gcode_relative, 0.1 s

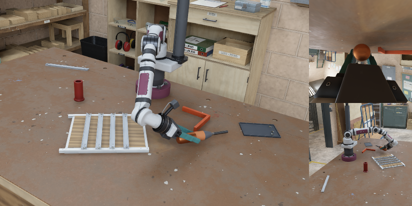R 299 362 35, -69 51 -51, -61 -80 3, 37. Camera 1260 739 690, -77 -44 -46, -52 85 6

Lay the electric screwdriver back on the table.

G91 G1 X0.4 Y0.8 Z-3.8 A0.2 B-0.1 C0.1 S0.1
